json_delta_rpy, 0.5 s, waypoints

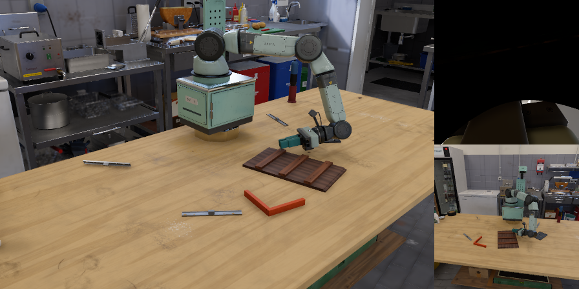R 330 39 49, -52 -84 -18, 85 -52 0, 6. Camera 1220 -1065 647, -69 60 -40, 66 75 0

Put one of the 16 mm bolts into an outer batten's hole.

{"arm": {"position": {"x": 0.0, "y": 0.0, "z": -2.0}, "grip": 0.00}}
